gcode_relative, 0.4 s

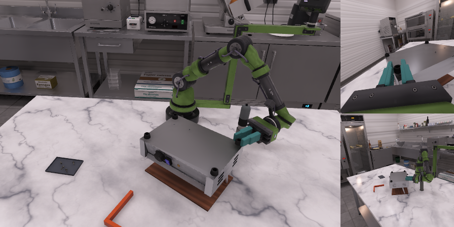R 388 192 187, 56 -83 -4, -83 -56 0, 22. Camera 1017 -8 666, -85 -4 -53, -6 100 2

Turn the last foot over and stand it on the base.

G91 G1 X0.1 Y-0.4 Z-10.9 A-0.7 B-0.3 C0.0 S17.3
